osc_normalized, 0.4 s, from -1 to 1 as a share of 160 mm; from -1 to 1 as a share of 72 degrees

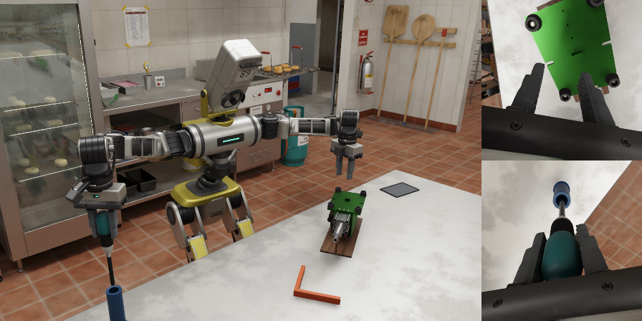R 442 -580 284, -1 0 -100, -64 -77 0, 34. L 405 297 210, 0 -1 -100, 100 -1 0, 40. Base. Camera 1354 -812 798, -77 53 -35, 57 82 -1

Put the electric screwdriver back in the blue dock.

[0.001, 0.009, -0.382, 0.000, 0.000, 0.000, 0.55, 0.000, 0.000, 0.000, 0.000, 0.000, 0.000, 0.27, 0.000, 0.000, 0.000]
